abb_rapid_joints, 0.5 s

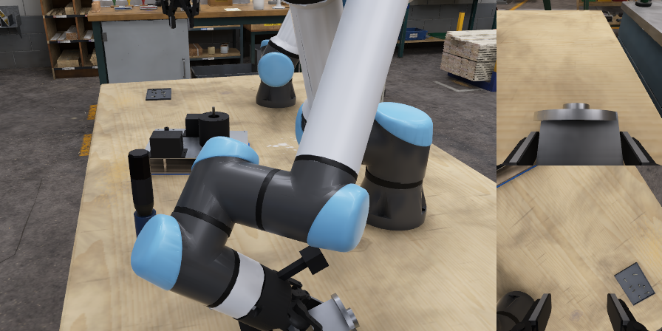R joints -18 -25 116 91 90 -69, 399 -391 303, -1 -1 -100, 78 -63 0, 60. L joints -48 30 108 96 127 146, 335 742 32, -80 1 -60, 1 100 0, 80. Camera 562 1199 510, -22 -88 -41, -97 24 0
T_ROB_R: MoveAbsJ [-18.3,-24.7,115.6,91.1,90.1,-69.4], vmax, fine, tool0;
T_ROB_R: g_MoveTo 59.8;
T_ROB_L: MoveAbsJ [-47.9,29.7,107.7,95.6,126.6,145.6], vmax, fine, tool0;
T_ROB_L: g_MoveTo 80.1;

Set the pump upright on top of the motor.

T_ROB_L: MoveAbsJ [-47.9,29.7,107.7,95.6,126.6,145.7], vmax, fine, tool0;
T_ROB_L: g_MoveTo 44.1;
